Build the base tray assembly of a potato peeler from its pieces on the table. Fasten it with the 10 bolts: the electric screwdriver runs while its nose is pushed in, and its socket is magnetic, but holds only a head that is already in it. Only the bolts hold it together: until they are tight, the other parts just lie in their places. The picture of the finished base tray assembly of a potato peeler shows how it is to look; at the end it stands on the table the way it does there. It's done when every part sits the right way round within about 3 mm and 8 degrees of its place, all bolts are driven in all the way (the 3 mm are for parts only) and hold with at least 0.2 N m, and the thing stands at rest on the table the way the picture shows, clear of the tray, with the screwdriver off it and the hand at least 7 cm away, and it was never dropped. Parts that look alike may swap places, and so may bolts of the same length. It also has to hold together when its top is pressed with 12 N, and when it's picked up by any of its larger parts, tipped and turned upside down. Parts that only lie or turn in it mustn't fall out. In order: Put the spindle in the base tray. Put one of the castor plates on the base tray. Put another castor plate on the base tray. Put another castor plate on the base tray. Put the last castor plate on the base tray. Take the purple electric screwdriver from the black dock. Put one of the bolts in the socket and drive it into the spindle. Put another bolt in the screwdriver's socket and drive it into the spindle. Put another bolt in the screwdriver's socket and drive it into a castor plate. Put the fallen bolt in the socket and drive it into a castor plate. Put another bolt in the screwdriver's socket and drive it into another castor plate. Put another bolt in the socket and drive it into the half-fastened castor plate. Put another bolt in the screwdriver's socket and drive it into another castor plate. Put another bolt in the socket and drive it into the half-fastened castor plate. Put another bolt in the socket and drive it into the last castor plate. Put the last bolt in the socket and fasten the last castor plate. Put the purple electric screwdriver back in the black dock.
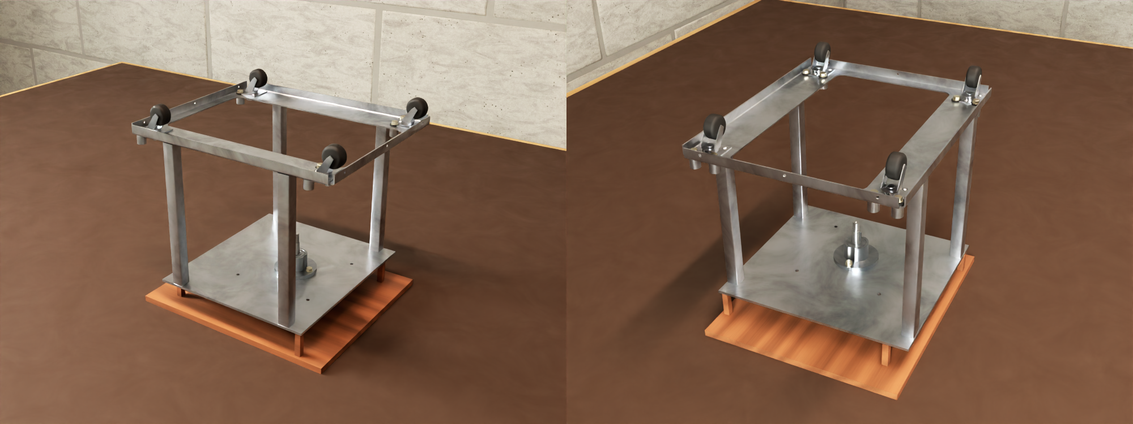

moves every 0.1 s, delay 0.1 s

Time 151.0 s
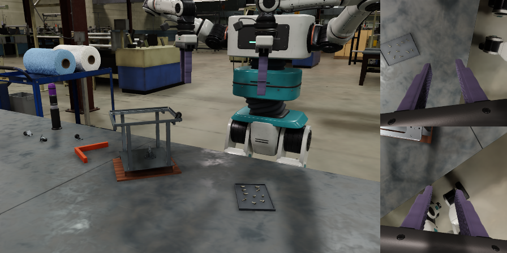C517 R501549563501600500469501595042e465473628 L562549502500600499524501597045e636475501

hold
R500500500500500500505
R500500500500500500497
hold
hold
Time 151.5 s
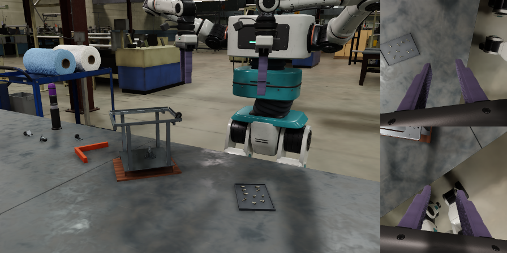C517 R501549563501600500469500595047e465474629 L562549502500600499524501597045e636475501

hold
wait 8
B498500498
R499500503500501500500 L497500501 B492500490
R496500509500502500500e500500509 L491500503500502500500 B483500477
